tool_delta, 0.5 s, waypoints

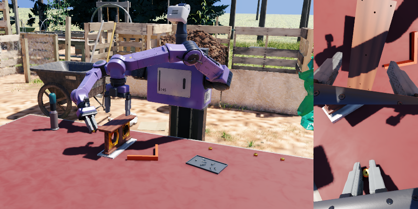R -318 575 1526, 45 71 -54, -77 0 -64, 17. L -167 416 1336, -1 100 0, 92 1 -39, 92. Base. Camera 593, 1 27 96, 100 -2 0

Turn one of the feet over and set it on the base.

R505500496500500500495 L502505496500498503468
